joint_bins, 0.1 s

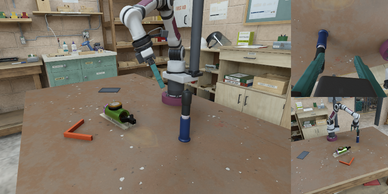R joints -30 32 80 -17 105 21, 298 249 231, -40 9 -91, -44 -89 11, 62. Camera 679 774 408, -48 -80 -35, -85 52 -3

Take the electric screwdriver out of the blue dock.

113 121 134 124 113 130 197
